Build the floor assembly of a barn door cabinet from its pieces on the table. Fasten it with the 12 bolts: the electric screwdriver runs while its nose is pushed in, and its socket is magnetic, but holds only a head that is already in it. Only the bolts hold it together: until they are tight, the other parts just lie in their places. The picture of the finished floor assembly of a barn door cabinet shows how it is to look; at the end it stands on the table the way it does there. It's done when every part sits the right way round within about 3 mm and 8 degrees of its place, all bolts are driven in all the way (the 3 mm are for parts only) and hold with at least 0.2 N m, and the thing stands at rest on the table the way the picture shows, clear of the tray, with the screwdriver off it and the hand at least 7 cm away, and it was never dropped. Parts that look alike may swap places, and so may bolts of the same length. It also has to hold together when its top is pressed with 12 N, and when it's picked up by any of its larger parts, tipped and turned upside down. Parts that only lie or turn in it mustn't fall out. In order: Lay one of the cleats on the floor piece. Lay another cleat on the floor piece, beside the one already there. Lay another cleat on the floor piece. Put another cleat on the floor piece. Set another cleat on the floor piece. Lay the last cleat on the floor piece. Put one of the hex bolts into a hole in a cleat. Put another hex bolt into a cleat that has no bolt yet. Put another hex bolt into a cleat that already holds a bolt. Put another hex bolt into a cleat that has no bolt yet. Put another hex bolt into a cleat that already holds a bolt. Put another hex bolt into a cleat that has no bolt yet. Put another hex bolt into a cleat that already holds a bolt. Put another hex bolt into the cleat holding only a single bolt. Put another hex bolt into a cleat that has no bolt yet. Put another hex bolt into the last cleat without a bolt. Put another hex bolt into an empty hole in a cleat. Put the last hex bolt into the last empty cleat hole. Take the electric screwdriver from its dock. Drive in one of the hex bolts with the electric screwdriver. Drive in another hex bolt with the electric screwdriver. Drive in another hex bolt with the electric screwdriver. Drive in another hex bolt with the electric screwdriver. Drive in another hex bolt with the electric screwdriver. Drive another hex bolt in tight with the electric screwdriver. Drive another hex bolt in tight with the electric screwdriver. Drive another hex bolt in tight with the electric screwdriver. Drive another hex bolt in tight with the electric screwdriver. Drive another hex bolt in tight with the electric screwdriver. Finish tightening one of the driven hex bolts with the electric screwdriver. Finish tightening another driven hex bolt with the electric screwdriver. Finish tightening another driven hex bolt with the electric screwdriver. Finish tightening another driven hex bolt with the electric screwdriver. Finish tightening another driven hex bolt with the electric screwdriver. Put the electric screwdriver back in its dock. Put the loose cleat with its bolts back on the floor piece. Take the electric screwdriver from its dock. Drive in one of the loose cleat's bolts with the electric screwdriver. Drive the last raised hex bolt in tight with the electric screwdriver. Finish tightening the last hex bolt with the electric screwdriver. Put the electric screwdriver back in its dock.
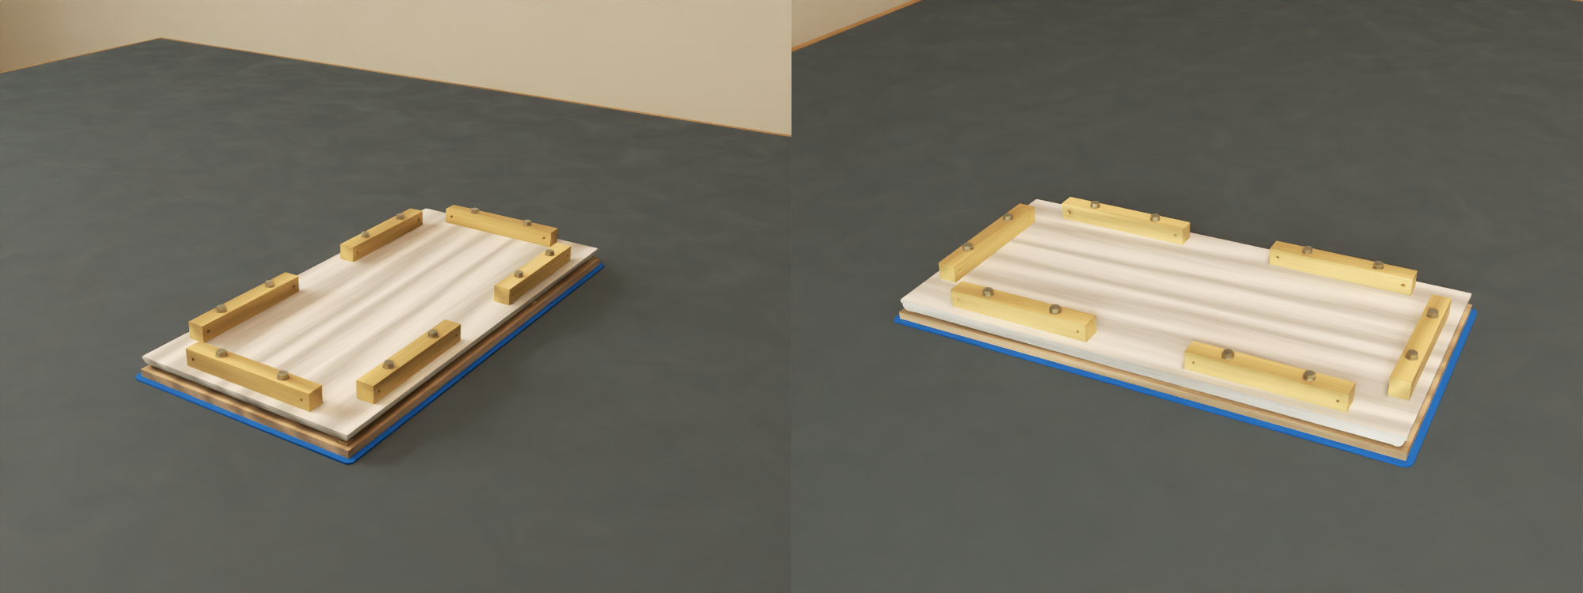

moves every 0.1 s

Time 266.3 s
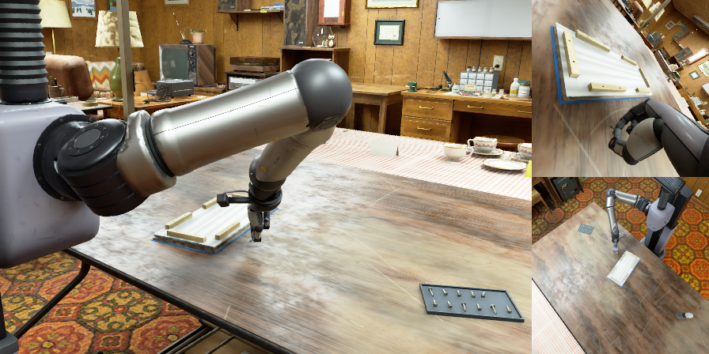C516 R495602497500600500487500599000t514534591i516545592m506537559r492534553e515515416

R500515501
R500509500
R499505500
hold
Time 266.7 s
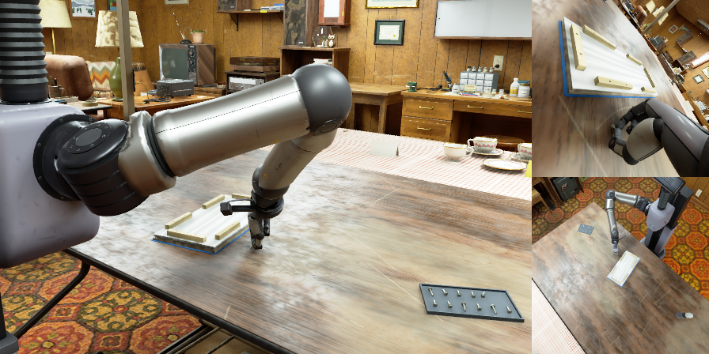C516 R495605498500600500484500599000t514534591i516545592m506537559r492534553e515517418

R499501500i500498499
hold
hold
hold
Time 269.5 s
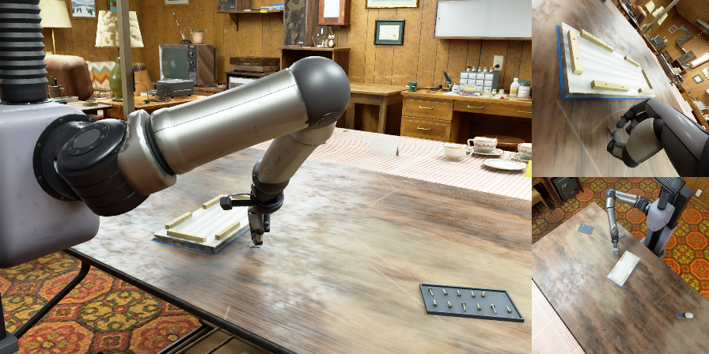C516 R495602498500600500484500599000t514530591i516549592m506537562r492534555e515514417

hold
hold
hold
R499499500
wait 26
R499499500500502499500
R499499500500505498500
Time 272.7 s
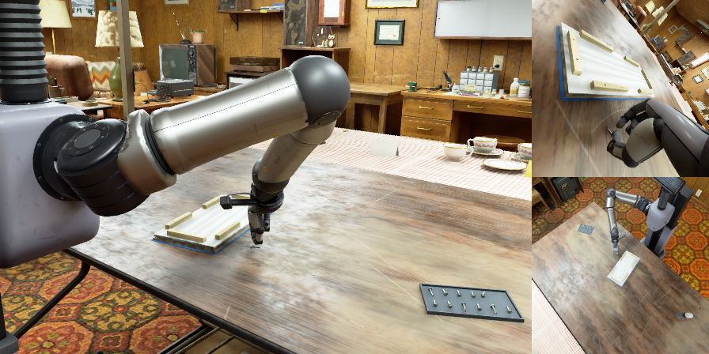C516 R495602498500600500484500599000t514530591i516549592m506537562r492534555e515514417

R498497499500510496500
R498496499500515494500
R498495499500520493500
R499494500501523492500
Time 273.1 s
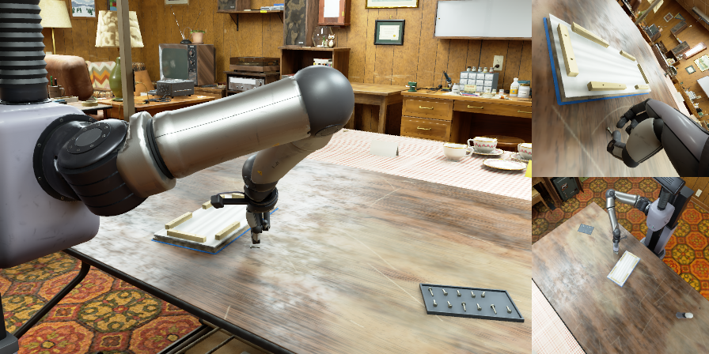C516 R495602497505600499497501600000t514530591i516549592m506537562r492534555e516517415

R499494501500524491500
R498494501500525491500
R497494501499525492500
R497495501499525492500
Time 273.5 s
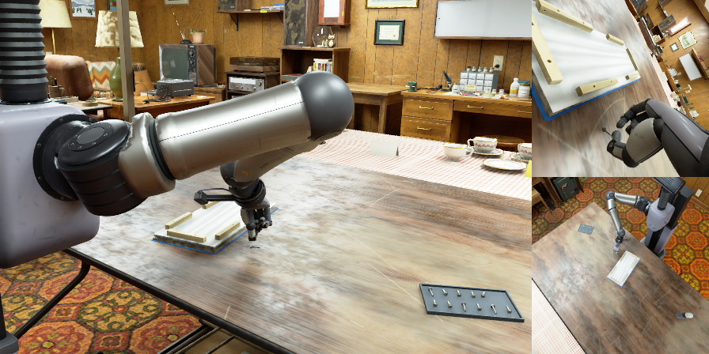C516 R495600497512599497520501598000t514530591i516549592m506537562r492534555e516519419

R497495500498524493500e494498527
R497496500497524493500
R497496500497525494500
R497497500497525494500
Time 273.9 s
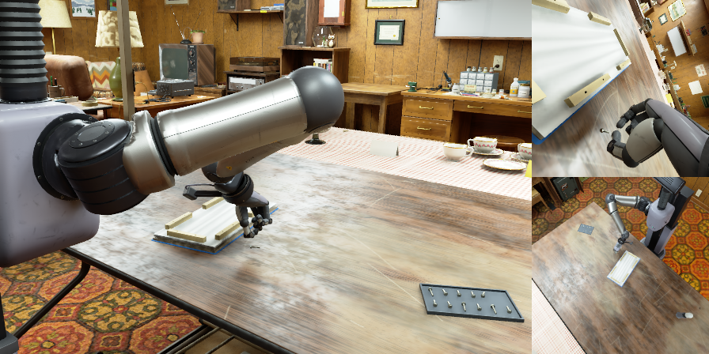C516 R494599497518598489549500587000t514530591i516549592m506537562r492534555e514518428

R496496501497525495500
R496496500496525495500
R496497501496525496500
R497498500497525497500
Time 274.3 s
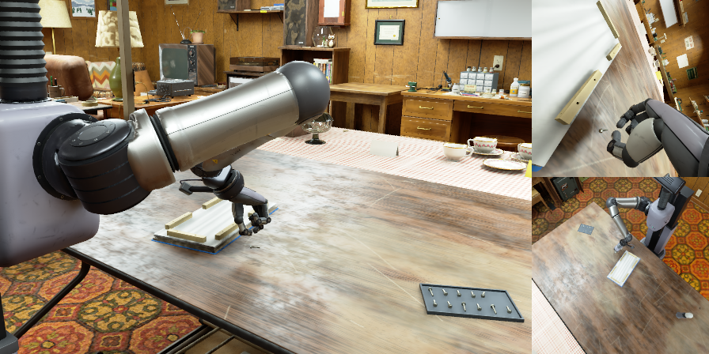C516 R493598497519596481570500571000t514530591i516549592m506537562r492534555e510517437

R497498500497525497500e489506523
R497498500498526498500
R498498500498526499500
R498499500499526499500
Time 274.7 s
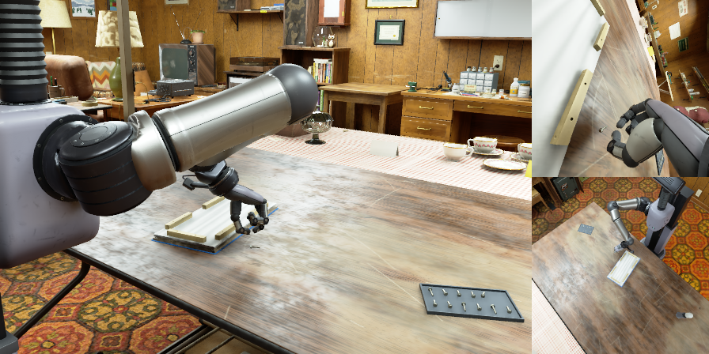C516 R493598497515595473587500549000t514530591i516549592m506537562r492534555e507519444

R498499500499525500500
R498499500500525500500
R498500499500525500500
R498500499501526500500
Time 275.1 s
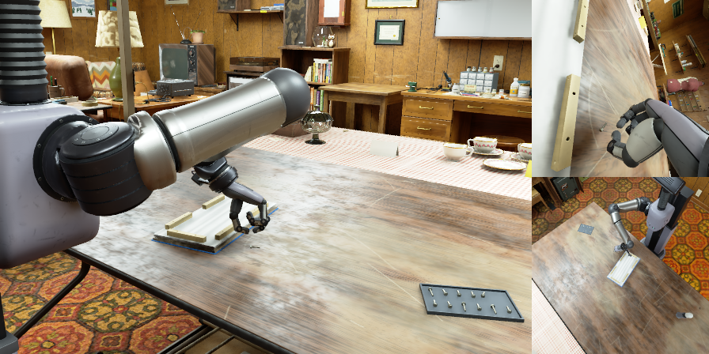C516 R492597497507595470597501523000t514530591i516549592m506537562r492534555e505520448

R497500499502526500500
R497500499503526500500
R497500499504525500500e493499508
R497500499505525499500
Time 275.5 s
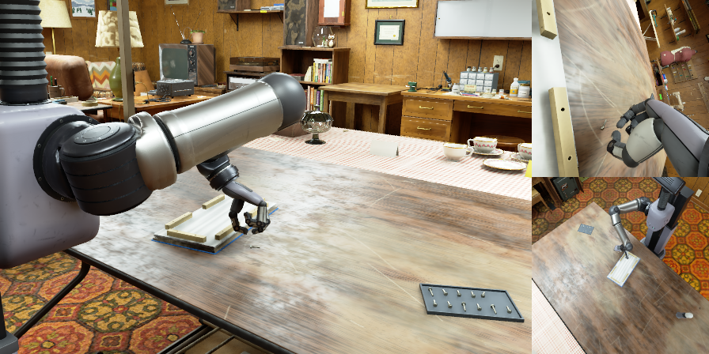C516 R491598497498596472600501496000t514530591i516549592m506537562r492534555e503522451

R498500499505525499500
R498500499506525498500
R498501499506525498500
R497501499506524497500e497499504
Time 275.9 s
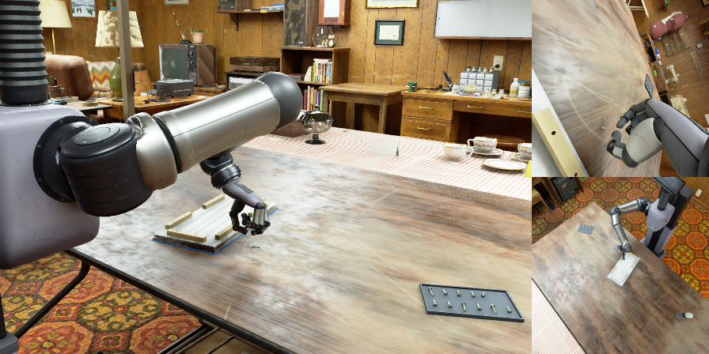C516 R491598497493598479595500469000t514530591i516549592m506537562r492534555e502522452

R497501499507524497500e495495505
R497501499507524496500
R497502500508524496500
R497502500507524495500
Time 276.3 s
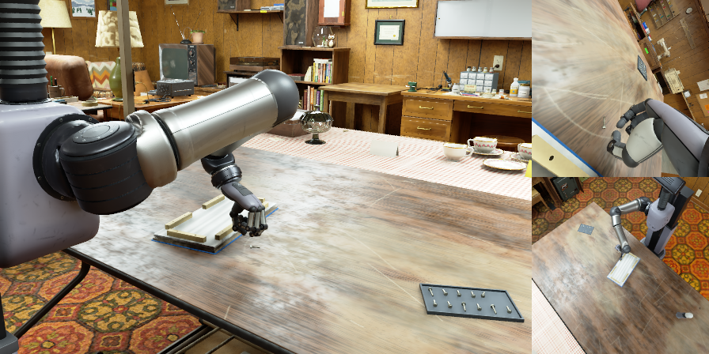C516 R490599497492599488584500445000t514530591i516549592m506537562r492534555e501521454

R497502499507524494500
R497502499507524493500
R498502498507524492500
R498502499507523492500
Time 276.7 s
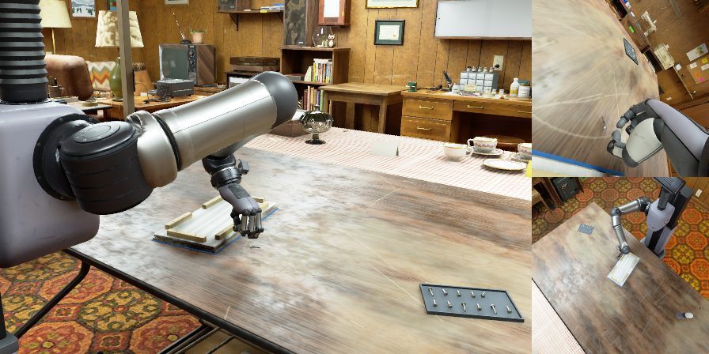C516 R489600497497600498567500426000t514530591i516549592m506537562r492534555e500522455

R498503499507523491500
R497503499506523491500
R497503499505523490500
R497503500505523490500
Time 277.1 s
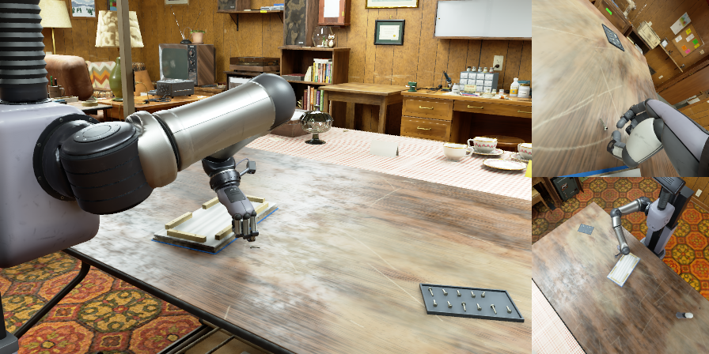C516 R490601497507600504546500411000t514530591i516549592m506537562r492534555e499523456

R497503501504522490500
R497503501504522490500
R497503501503518491500
R498503500502514492500
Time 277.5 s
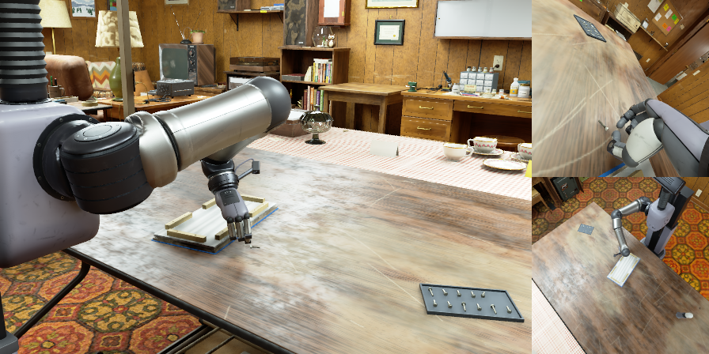C516 R489602497519598505524500403000t514530591i516549592m506537562r492534555e498524458

R498502500501509495500
hold
hold
hold
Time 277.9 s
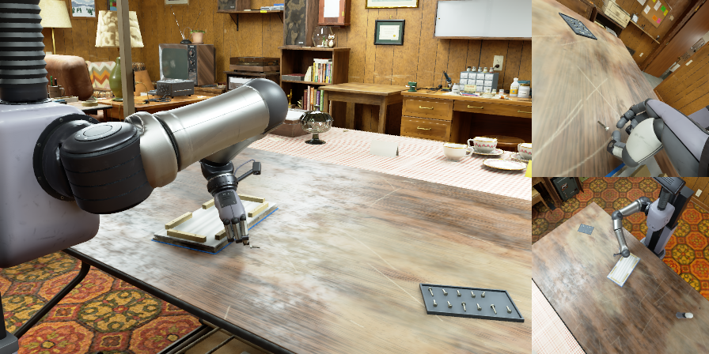C516 R489602498523597504517500401000t514530591i516549592m506537562r492534555e497525459

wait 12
R501499500
R503501500500502500500
R506502501500503500500
R509505501500504500500
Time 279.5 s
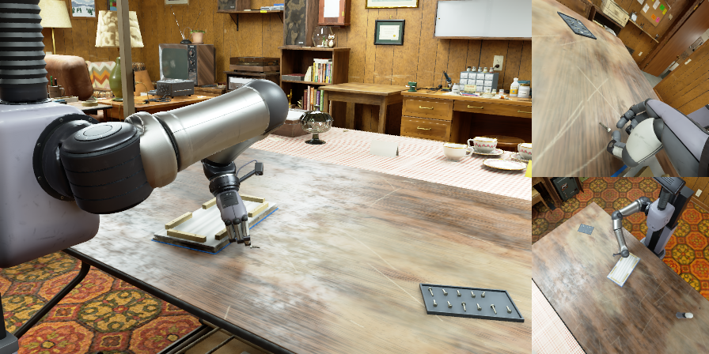C516 R490603498523597504515500401000t514530591i516549592m506537562r492534555e497526459

R510507501500504500500
R509508501
R507508501500502500500
R504506501
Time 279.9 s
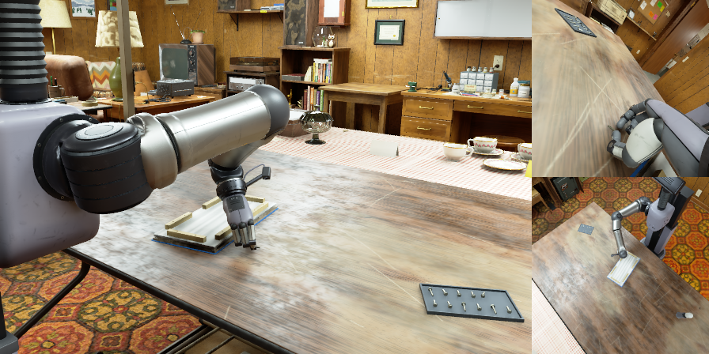C516 R493605498523597503511500401000t514530591i516549592m506537562r492534555e497527459

R502504501
hold
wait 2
Rt500505500i500495500
hold
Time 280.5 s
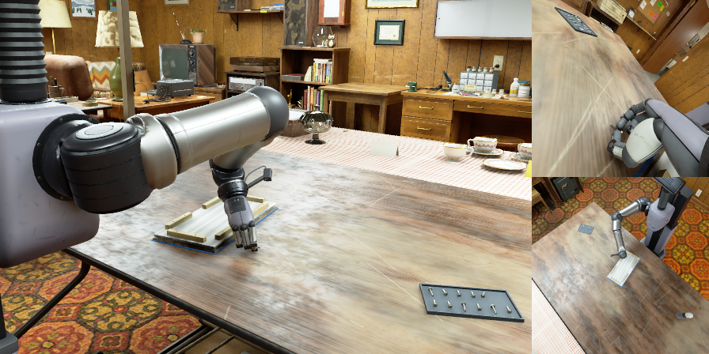C516 R494606498523597503511500401000t514531591i516548592m506537562r492534555e497528459

Ri500495500
Rt500499500i500498500
Rt500500499i500498499m499500499r500500499
Rm500500498r500500498
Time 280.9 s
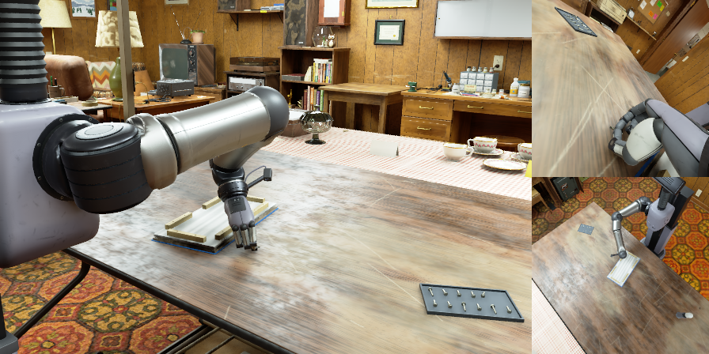C516 R494606498523597503511500401000t514533590i516545592m506537562r492534555e497528459

Rt501502499
Rm500500498r500500498
hold
hold
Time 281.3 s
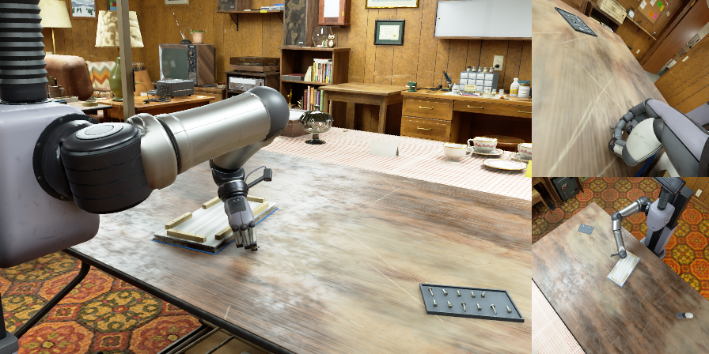C516 R494606498523597503511500401000t515533590i516545592m505537560r492534553e497528459

hold
hold
hold
hold
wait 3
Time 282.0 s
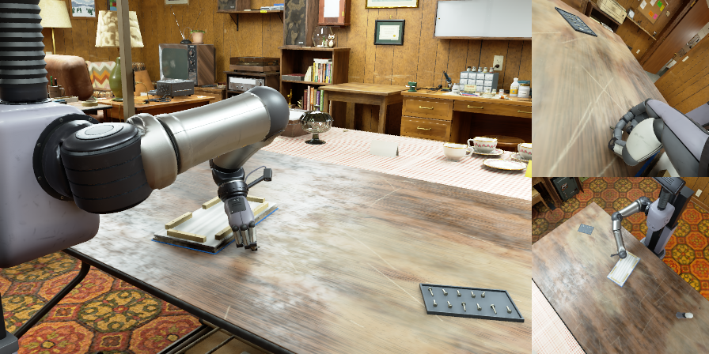C516 R494606498523597503511500401000t515533590i516545592m505537559r492534553e497528459

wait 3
Rt500501500
hold
R499498499
R499496499500499500500
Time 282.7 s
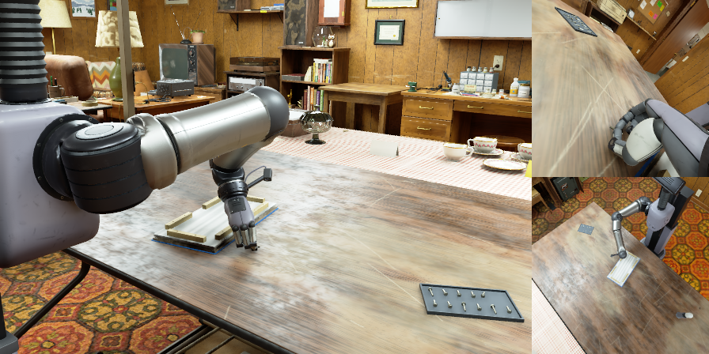C516 R494606498523597503511500401000t515533590i516544592m505537559r492534553e497528459

R499493499500496501500
R500489499500493502500
R500487498499487504500
R500485497499483506500
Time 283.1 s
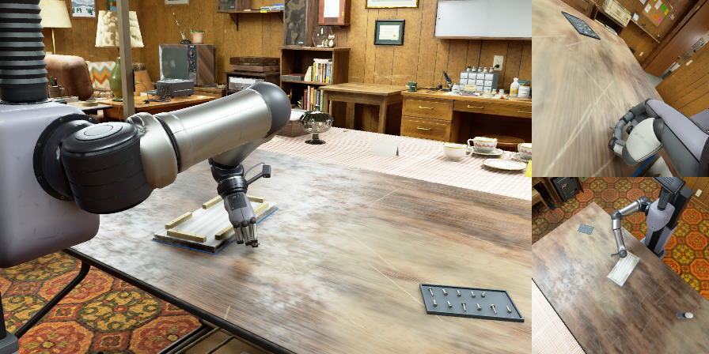C516 R494604498521598504517500402000t515533590i516544592m505537559r492534553e498526458

R500486497498479507500
R499486498498477508500
R498487498497476508500
R498488499497476507500
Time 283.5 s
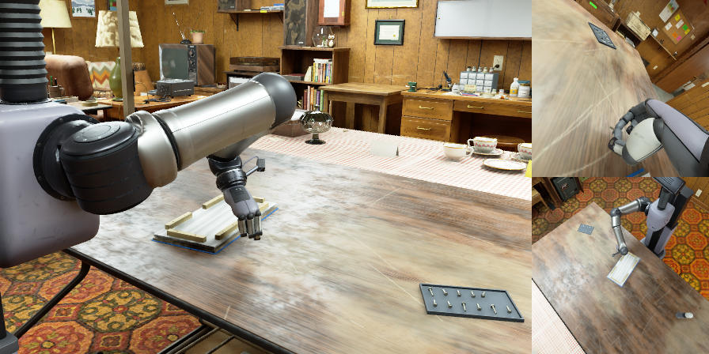C516 R494599497512599506540501408000t515533590i516544592m505537559r492534553e500522455

R498488499496477507500
R498489499495477507500
R498490500495477507500
R497491500495476506500
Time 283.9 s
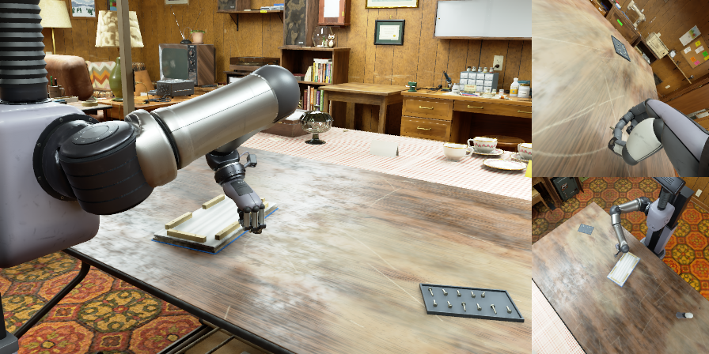C516 R493596497503600503562501421000t515533590i516544592m505537559r492534553e501519452

R496491501495476506500
R495491500494476505500
R495491501494476505500
R496492501493477505500
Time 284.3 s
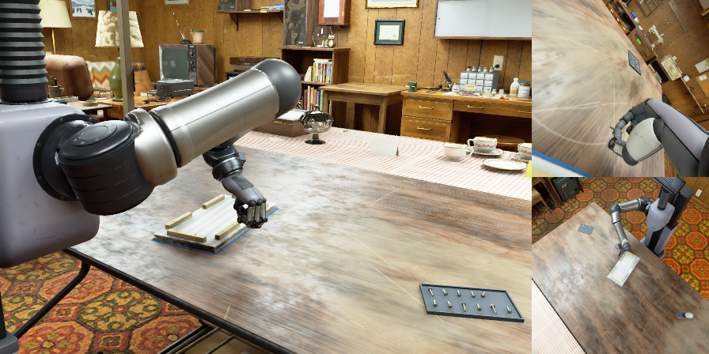C516 R491594497497600497580501440000t515533590i516544592m505537559r492534553e501517451

R496493502493477505500
R495493502493477504500
R495494503493476503500
R494494503492476503500
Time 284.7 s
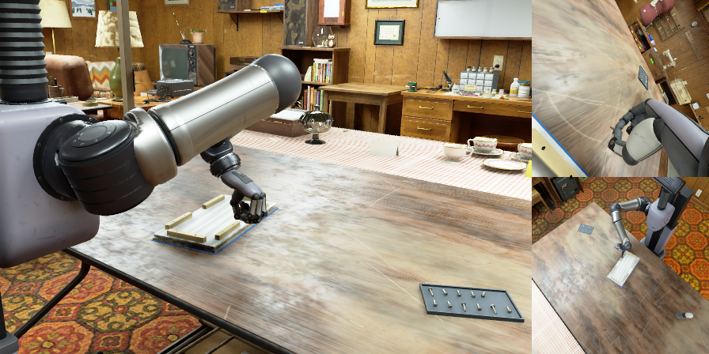C516 R490592497494599489592502462000t515533590i516544592m505537559r492534553e501515450

R493495503492476502500
R493496503492476502500
R493497503492476501500
R494497503492476501500
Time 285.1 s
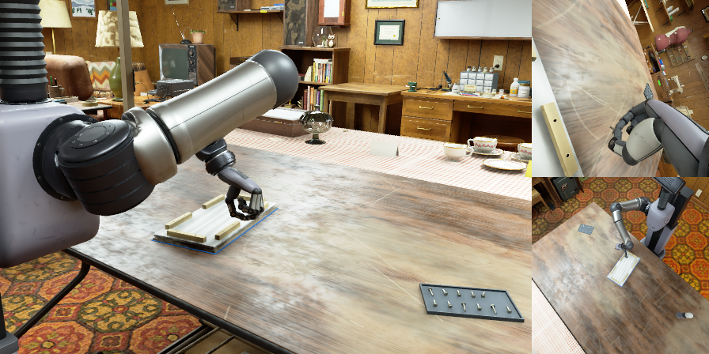C516 R488591498495598480599502484000t515533590i516544592m505537559r492534553e500513451

R494498504492477500500
R493498504492477500500
R492499504492477499500
R492499504492476499500
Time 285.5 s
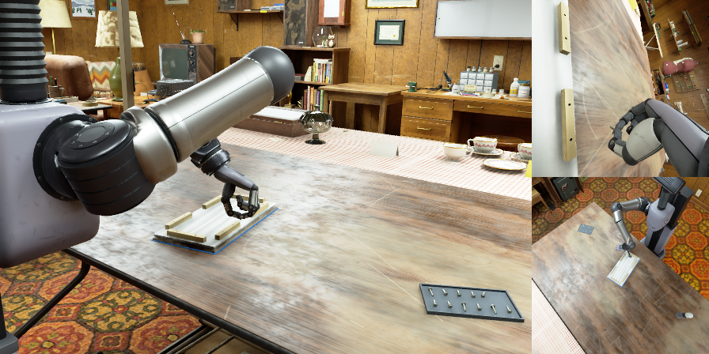C516 R487590499502595470599502512000t515533590i516544592m505537559r492534553e499512452

R492499504492476499500
R492500504492476498500
R492500504492476497500
R492500504492476497500
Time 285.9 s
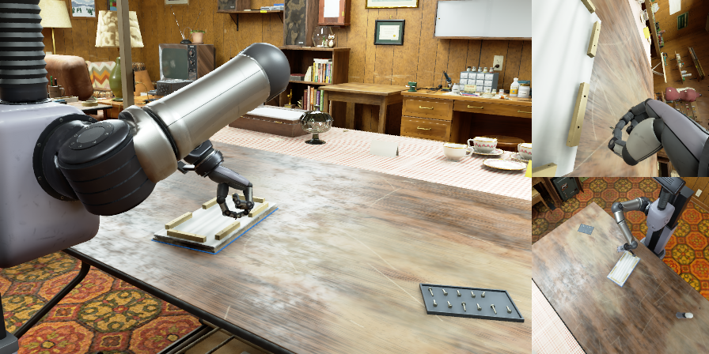C516 R485590500512592463593502537000t515533590i516544592m505537559r492534553e497511453

R492500504493477496500e495499503
R492500504493477496500
R492501504494477495500
R492501504494476495500
